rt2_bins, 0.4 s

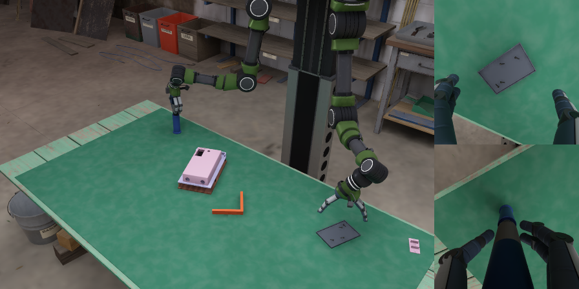R 320 -574 146, 3 1 -100, 34 94 2, 42, tips 0 -29 145, 12 30 146, -12 29 146. L 427 494 111, 0 -1 -100, 50 -87 1, 126, tips 0 85 140, 12 -83 141, -12 -84 141. Base. Camera 1633 965 1231, -61 -57 -55, -68 73 -1

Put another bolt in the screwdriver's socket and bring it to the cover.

0 128 128 128 128 128 128 193 128 124 130 128 122 129 128 126 129 128 128 128 128 128 128 0 128 128 128 128 128 128 128 128 128 128 128 128
